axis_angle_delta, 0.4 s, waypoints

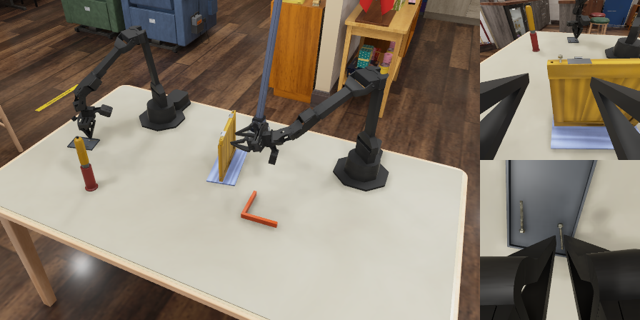R 350 -640 793, 0 1 -100, -87 -49 0, 8. L 324 45 966, 21 -94 -28, -98 -19 -7, 64. Camera 1441 582 1843, -71 -33 -62, -43 90 0

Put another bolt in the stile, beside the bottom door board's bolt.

right position: 0.0 -0.1 -0.7; rotation: -0.78 -0.08 0.61 0.3
left position: 0.0 0.0 0.0; gripper: 6.4
